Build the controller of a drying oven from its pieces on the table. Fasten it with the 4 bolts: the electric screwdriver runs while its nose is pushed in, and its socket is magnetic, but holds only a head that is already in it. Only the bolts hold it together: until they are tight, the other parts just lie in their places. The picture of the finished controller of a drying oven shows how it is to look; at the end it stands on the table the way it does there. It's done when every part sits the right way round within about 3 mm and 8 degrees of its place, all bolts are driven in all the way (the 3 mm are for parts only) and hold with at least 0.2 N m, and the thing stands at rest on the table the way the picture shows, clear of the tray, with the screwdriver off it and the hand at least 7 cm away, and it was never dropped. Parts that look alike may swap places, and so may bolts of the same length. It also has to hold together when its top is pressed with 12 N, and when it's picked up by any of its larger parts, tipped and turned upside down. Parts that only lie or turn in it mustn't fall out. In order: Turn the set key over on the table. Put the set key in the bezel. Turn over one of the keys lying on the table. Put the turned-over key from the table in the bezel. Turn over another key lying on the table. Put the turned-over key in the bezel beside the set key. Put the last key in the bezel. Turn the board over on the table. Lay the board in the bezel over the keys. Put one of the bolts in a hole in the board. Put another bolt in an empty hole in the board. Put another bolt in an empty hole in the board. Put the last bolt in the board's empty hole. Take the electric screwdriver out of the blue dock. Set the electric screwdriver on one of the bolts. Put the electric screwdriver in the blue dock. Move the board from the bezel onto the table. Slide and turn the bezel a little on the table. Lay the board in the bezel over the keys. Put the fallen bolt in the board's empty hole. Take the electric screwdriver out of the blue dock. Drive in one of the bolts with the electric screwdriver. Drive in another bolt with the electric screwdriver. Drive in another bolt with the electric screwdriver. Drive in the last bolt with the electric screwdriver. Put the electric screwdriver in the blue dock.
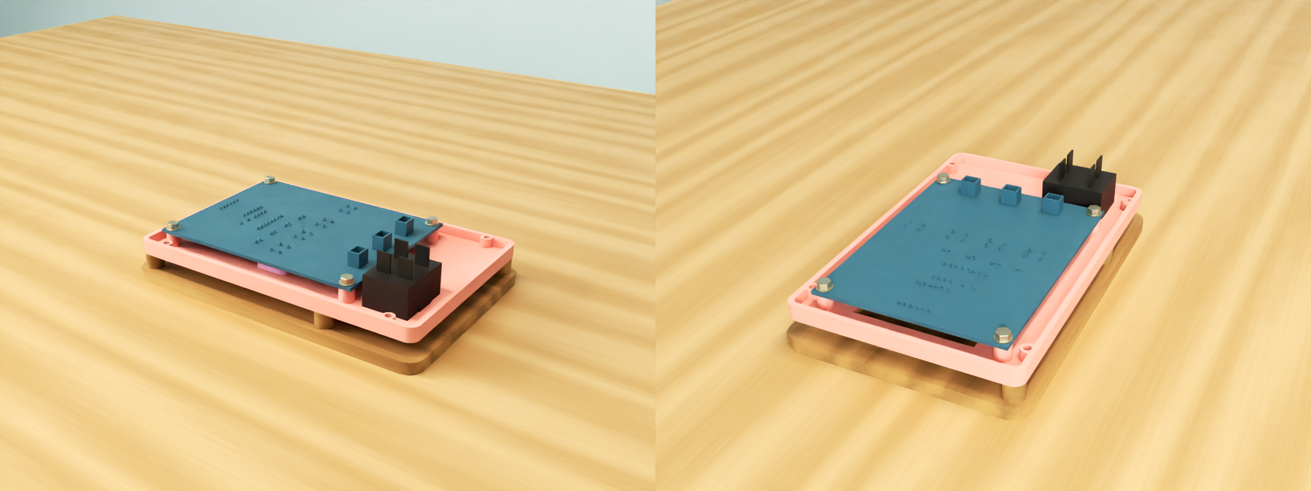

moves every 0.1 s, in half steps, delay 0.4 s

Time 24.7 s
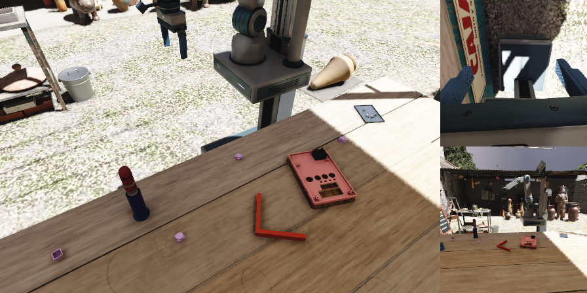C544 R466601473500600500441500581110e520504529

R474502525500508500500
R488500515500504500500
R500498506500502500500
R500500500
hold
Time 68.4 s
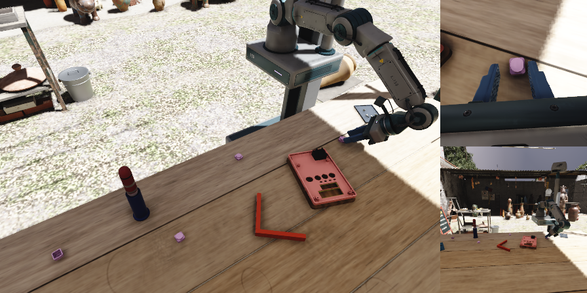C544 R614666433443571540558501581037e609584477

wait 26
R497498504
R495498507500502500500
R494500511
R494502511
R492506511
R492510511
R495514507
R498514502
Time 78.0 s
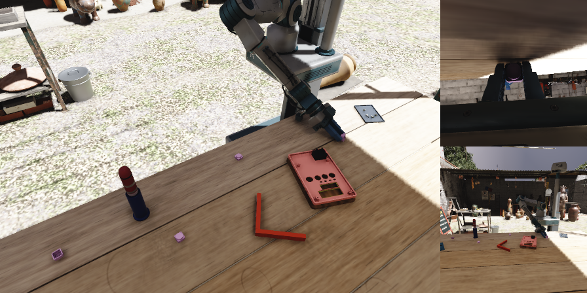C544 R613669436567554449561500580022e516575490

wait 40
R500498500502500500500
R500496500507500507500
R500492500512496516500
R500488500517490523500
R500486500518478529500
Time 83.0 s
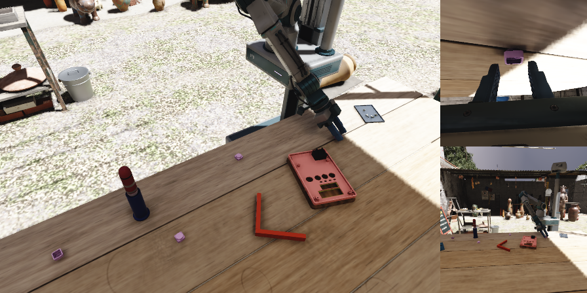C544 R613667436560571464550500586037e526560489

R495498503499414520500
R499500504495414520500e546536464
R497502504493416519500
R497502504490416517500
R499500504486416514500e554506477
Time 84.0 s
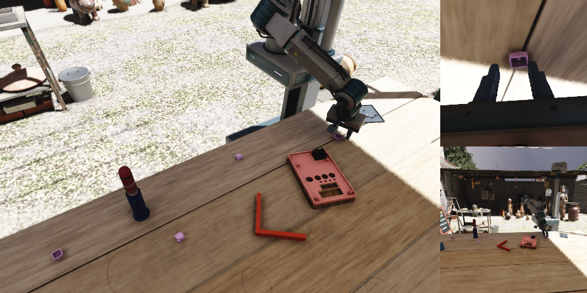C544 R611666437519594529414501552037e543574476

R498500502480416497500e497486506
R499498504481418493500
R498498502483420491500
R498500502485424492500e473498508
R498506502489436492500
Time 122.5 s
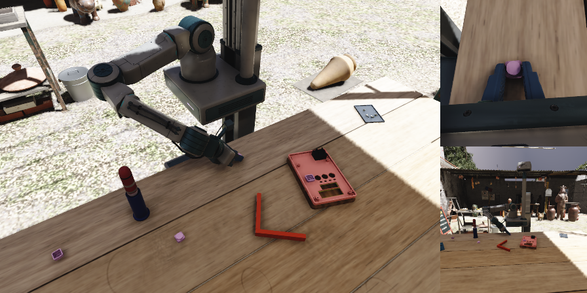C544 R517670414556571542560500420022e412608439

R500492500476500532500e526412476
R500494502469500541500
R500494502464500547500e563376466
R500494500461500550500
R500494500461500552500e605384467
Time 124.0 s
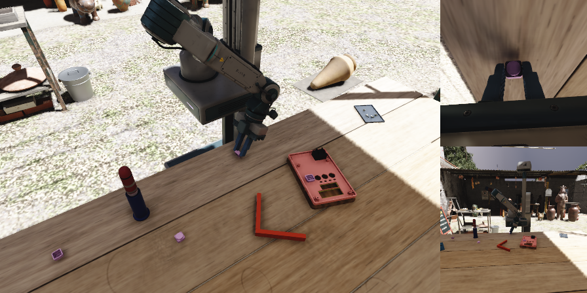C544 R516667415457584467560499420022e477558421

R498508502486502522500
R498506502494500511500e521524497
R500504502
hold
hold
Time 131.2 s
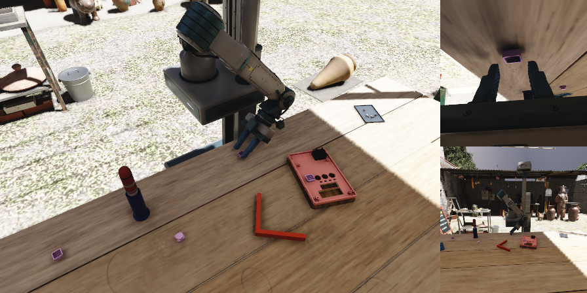C544 R517666415444578472544499410037e483561420

R504500503498570467500
R504498503491570468500e426494516
R503498505487572469500
R501502504485568471500
R504504503484560477500e455480525
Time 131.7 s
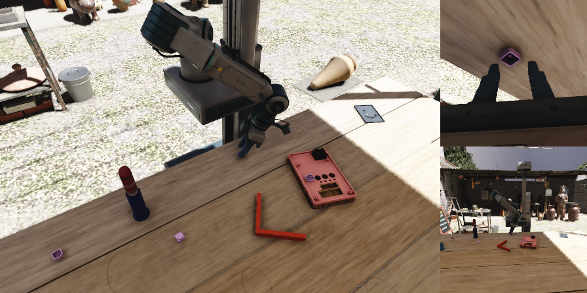C544 R517666416463593504488500401037e466561420

R504506503485550481500
R502510500488534488500
R498514500493520493500
R500518500496510497500
R500516502
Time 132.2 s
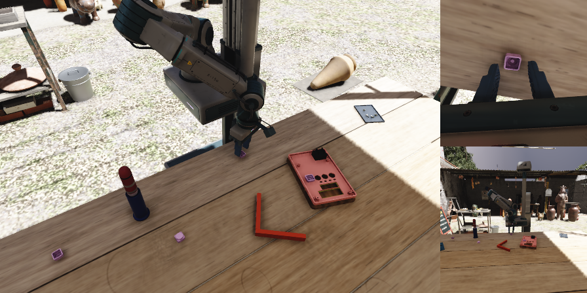C544 R518666416494600506432500427037e450557426

R502510502
R500506500
hold
R500500500500500500480
hold
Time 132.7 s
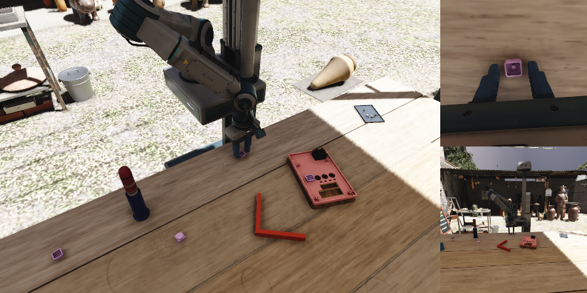C544 R518670417500600500420501441037e449557427

hold
hold
hold
R500500500500500500493
R500500500500500500504
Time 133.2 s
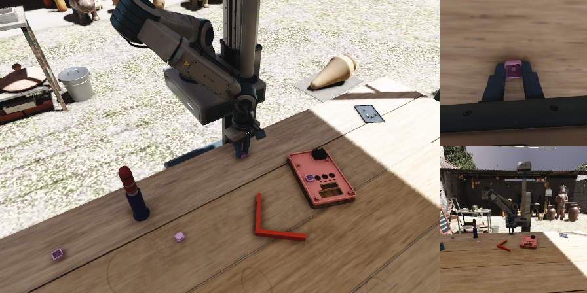C544 R518670417500600501420501441022e449557426

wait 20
R500494500
R500488500
R502474498500498500500e493490507
R509458497500494500500
R520446489500488500500
R538440482500480500500
R555444473500470500500
R571452465500460500500e538514480
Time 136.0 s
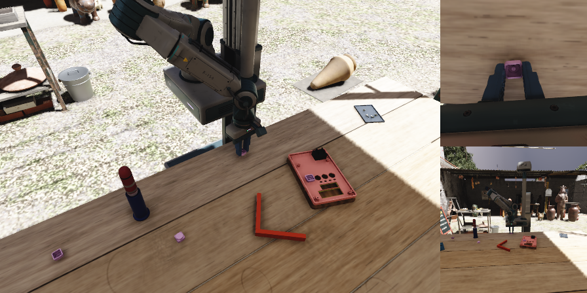C544 R519665416500600500421501439022e448554428

R580468457500454500500
R587482454500452500500
R593492453500450500500e571544463
R596496451498448500500
R594500451498448500500
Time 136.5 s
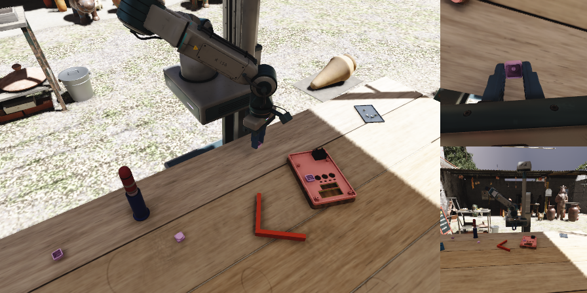C544 R534652408500600501442501418022e457555425

R591504453498448500500
R587512454498450498500e580554481
R582520457500452498500
R569528465500462500500
R551534472498472500500
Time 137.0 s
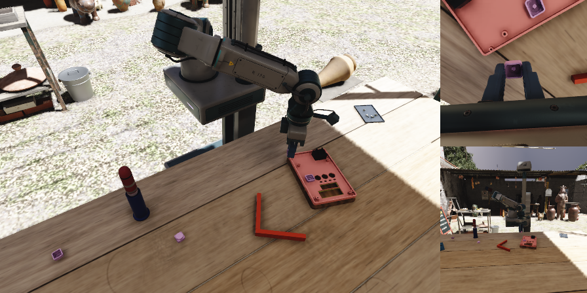C544 R557651396500600501482501402022e473564418

R529536483496482499500
R514532490
R505522497498498498500
R502514498e499516496
R500508500500500500500
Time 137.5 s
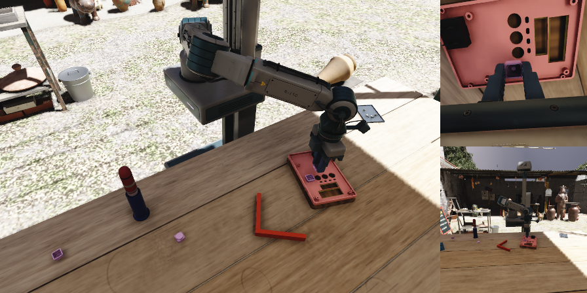C544 R576658387499600501518501402022e495579415

hold
hold
hold
hold
hold
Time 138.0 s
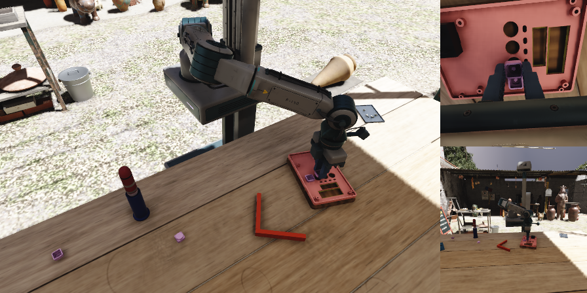C544 R577662386500600500519500402022e496582415

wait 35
R500502500
R500506500
R498510500500500502500
R498510498
R500510500
R502508500
R502508500
R500508500
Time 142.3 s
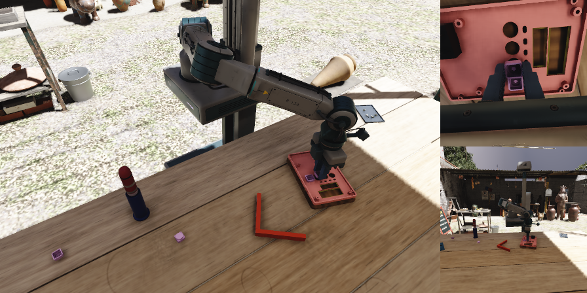C544 R577664386499600500519500402022e496583415

R500508500
R500508500
hold
hold
hold
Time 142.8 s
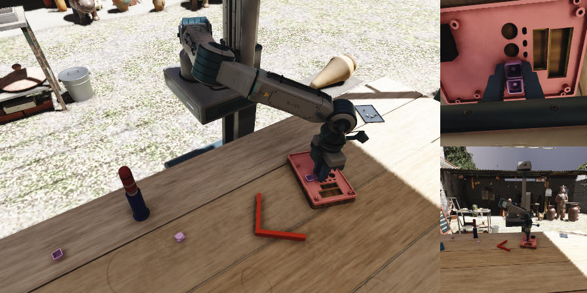C544 R577665386499600500519500402022e497583415

hold
hold
R500502500502500500515
R500502500502500500508
R502502500500500500500
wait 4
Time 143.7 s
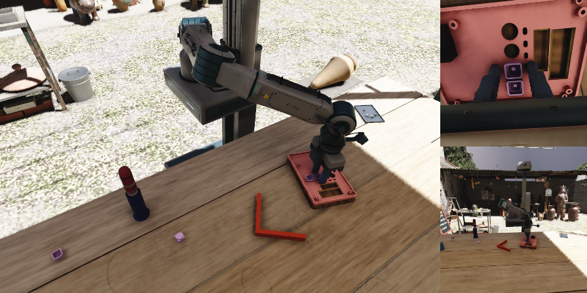C544 R577666386499600501519501402037e497584415

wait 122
R498498500502500500500
R498498500506500501500
R500496500508500501500
R500496502508500501500
R498496502508500501500
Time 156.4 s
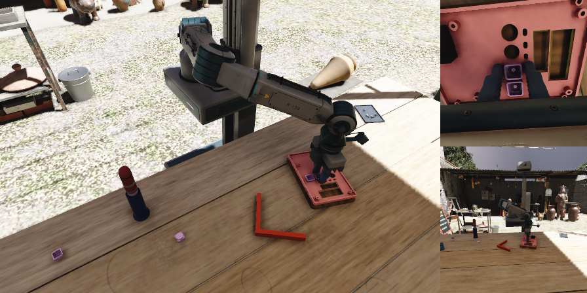C544 R577666386499600501519501402030e497584415

R500498502508500501500
hold
R500500500
hold
hold
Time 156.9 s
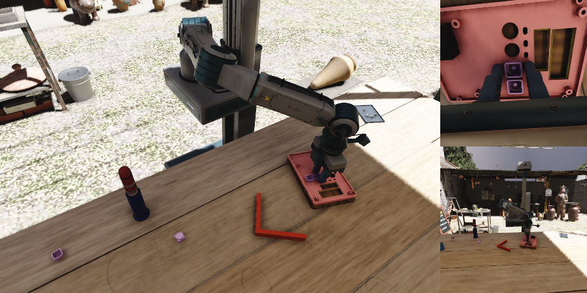C544 R577665386498600508519508402030e499586415

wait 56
R500500500498500500500
R498502500494500499500
R498502500490500498500
R498502502490500498500
R500500502492500497500
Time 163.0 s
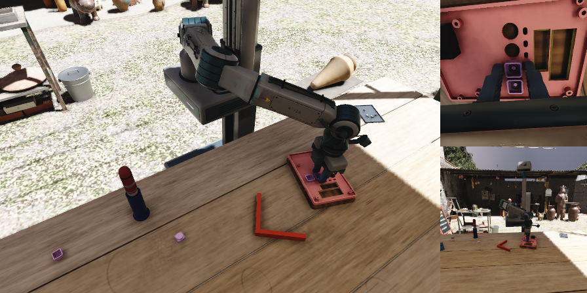C544 R577665386498600509519509402030e499586415

R500500500492500497500
hold
hold
R500500500500500500487
hold
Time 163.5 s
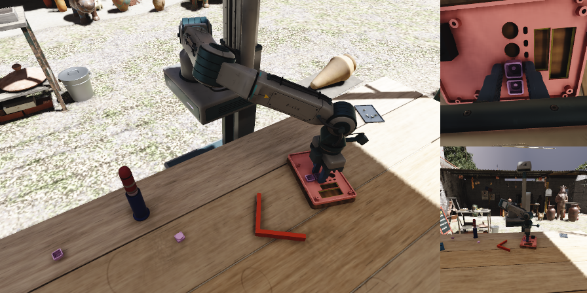C544 R577666386500600501519501402030e496583415

hold
hold
R500500500500500500493
R500500500500500500504
hold
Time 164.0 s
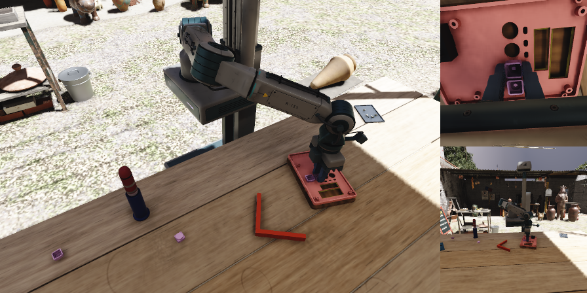C544 R577666386500600500519500402022e496583415

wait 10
R500498500
R500496500
R500490500
R500486500
R500484500500504500500
R500484502500512500500
R502484502500526500500e502494502
R504486503500540500500
R508492501500558500500
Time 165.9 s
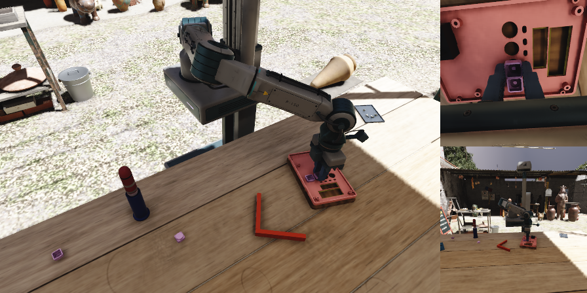C544 R577664386500600500519500402022e496582415

R512496500500574500500e516492503
R512500502500580500500
R510502502500582500500
R510500502500584500500e515492507
R511498504500584500500
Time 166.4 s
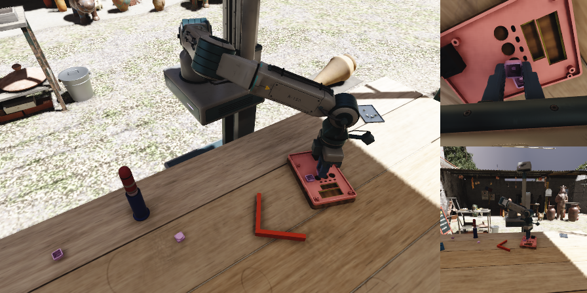C544 R578661386500600500474500403022e498579416

R510500504500580500500
R510502502500574500500e513494504
R508504501500558500500
R504506503500542500500
R502504502500526500500
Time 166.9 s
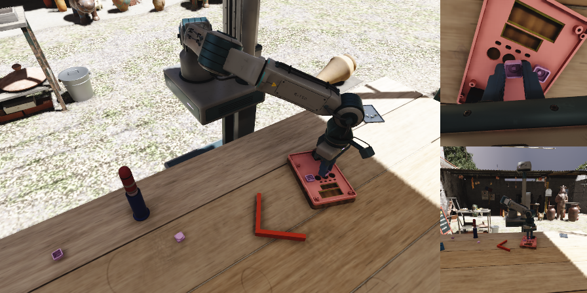C544 R581661387500600500415500448022e502576418

R502502502500512500500
R500502500
hold
hold
R500500500
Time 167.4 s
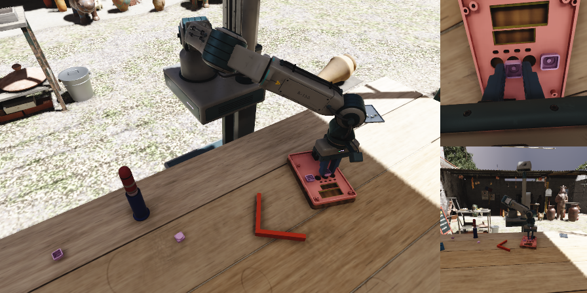C544 R582662388500600500402500480022e504576418

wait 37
R500500500500500498500
R500502500501502496500
R500506500503502494500
R500510502503500494500
R498510500501500496500
R500508500
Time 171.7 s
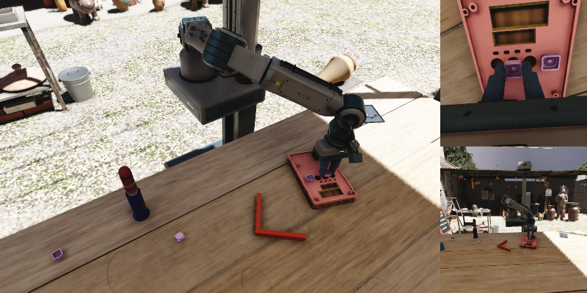C544 R582663388502600501402502481022e504576418

R500508502
R500508502
R500506500
R500506500
hold
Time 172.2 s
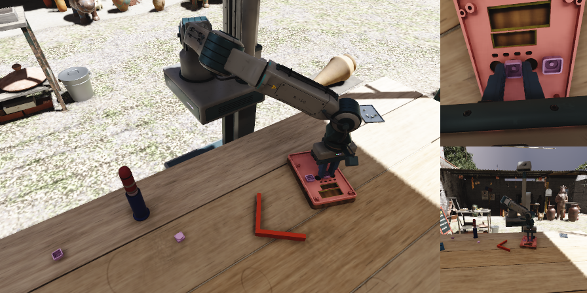C544 R582665388504600502402505481022e502577417

hold
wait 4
R500500502500500500515
R500500502500500500508
hold
R500500500
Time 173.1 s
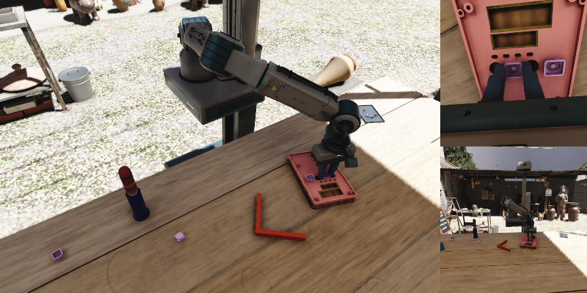C544 R582666388505600502402505481022e502578417

hold
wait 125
R500492500
R500484500
R498468500
R498454502e491482503
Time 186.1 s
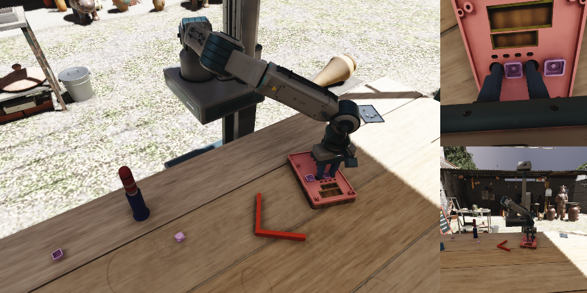C544 R582666388504600502402505481030e502578417

R500448502
R502450502
R502460500
R500474500
R500486500
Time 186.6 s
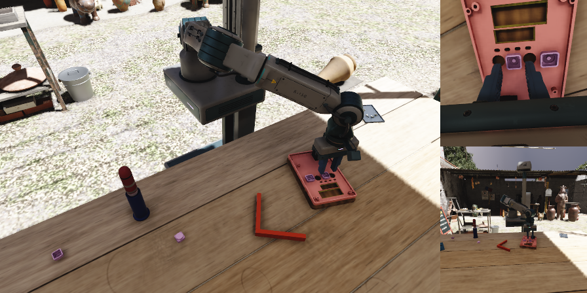C544 R582657388504600502402505481030e501574418

R500494500
hold
hold
hold
hold
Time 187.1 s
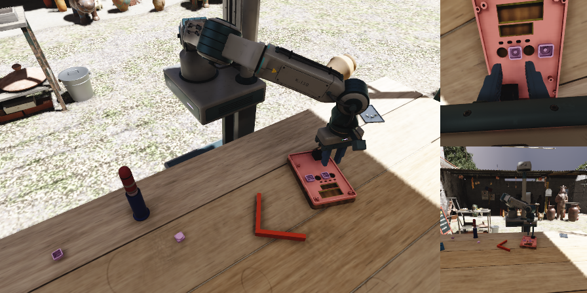C544 R582651388504600502402505481030e501570419

B501500500
B508500500
B520500500
B534500500
B545500499
B554500500
B560500500
B564500500
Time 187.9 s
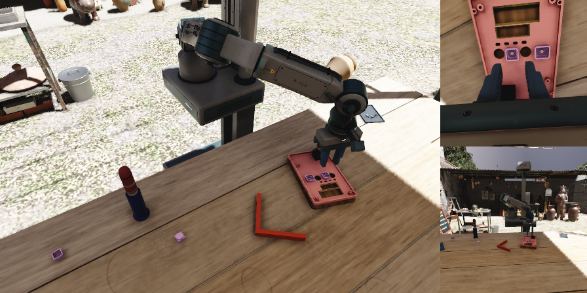C544 R578651385504600501402504481030e494570415

B564500500
B560500500
B553500501
B544500501
B533500501
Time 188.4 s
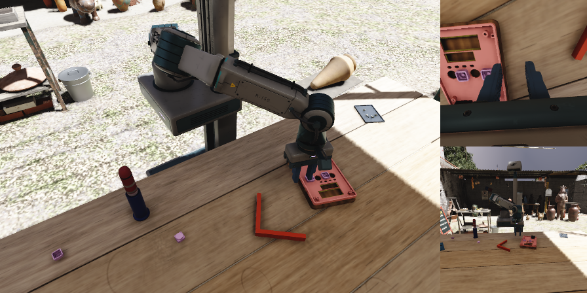C544 R555651371504600502402505481030e473570402

B520500500
hold
hold
hold
hold
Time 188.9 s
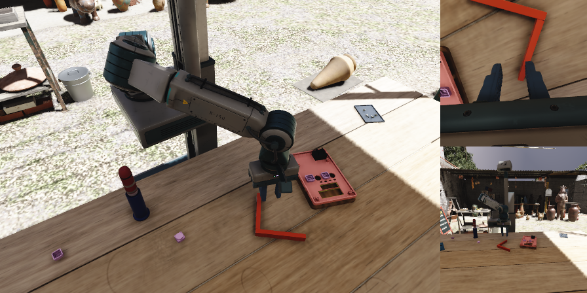C544 R532651357505600502402505481030e451570388

hold
hold
hold
hold
hold
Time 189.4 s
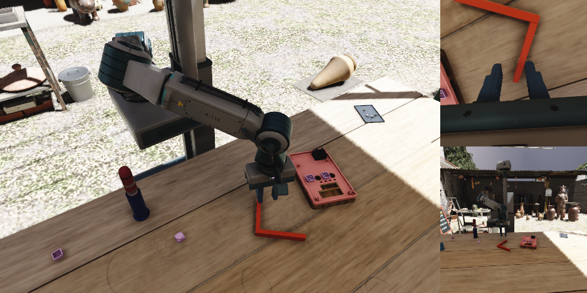C544 R531651356505600502402505481030e449570387

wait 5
R500500500500500500507
R492500499498492500500
R483500495494484499500
R465498490487468496500
R448498485481450493500
R430496480477436490500e404480494
R423496477476428486500
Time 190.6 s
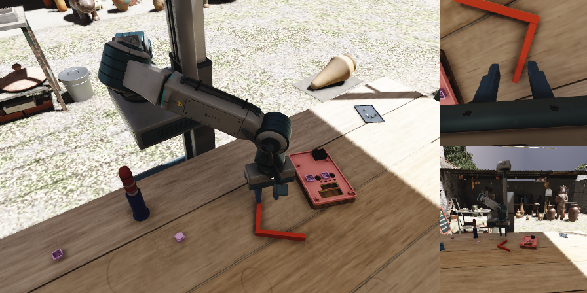C544 R530651356505600501403505477037e447569387

R421498476477422480500
R421498478479422478500e360524502
R421502476482422475500
R421504474487422471500
R421502474491422470500e374608513
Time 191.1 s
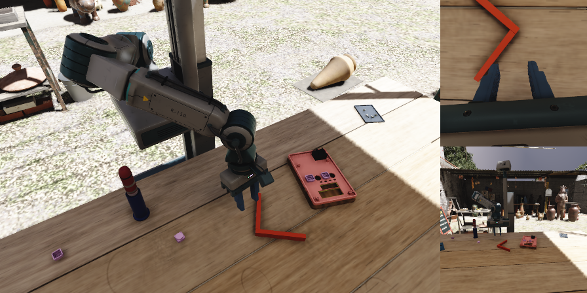C544 R514651350518598487429504430037e421565386

R423502477495424471500
R425510477499424469500e437628513
R425518477503422470500
R428530480507428473500
R438540483508438477500
